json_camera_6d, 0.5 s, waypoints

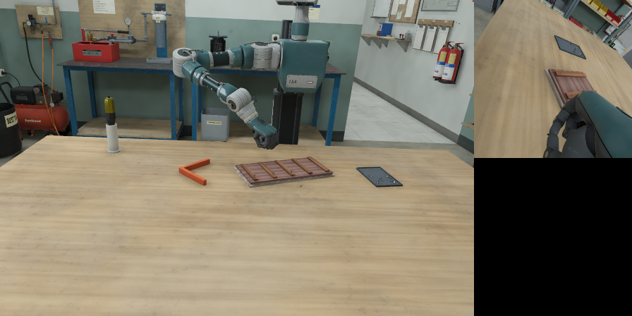R 115 -30 1382, 4 90 43, 91 14 -38, 0, tips 18 40 106, 19 52 108, 7 44 72, -10 41 63, -21 40 57. Base. Camera 527, 4 -92 -38
{"arm": {"position": [0.115, -0.030, 1.382], "rotation": [0.405, -0.403, 0.821, 0.914, 0.143, -0.380], "gripper": 0.000, "thumb": [0.018, 0.040, 0.106], "index": [0.019, 0.052, 0.108], "middle": [0.007, 0.044, 0.072], "ring": [-0.010, 0.041, 0.063], "little": [-0.021, 0.040, 0.057]}, "base": [0.000, 0.000, 0.000]}

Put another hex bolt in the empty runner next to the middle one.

{"arm": {"position": [0.106, -0.013, 1.401], "rotation": [0.417, -0.472, 0.777, 0.906, 0.150, -0.396], "gripper": 0.000, "thumb": [0.018, 0.040, 0.106], "index": [0.019, 0.051, 0.107], "middle": [0.007, 0.044, 0.071], "ring": [-0.010, 0.041, 0.062], "little": [-0.021, 0.039, 0.057]}, "base": [0.000, 0.000, 0.000]}
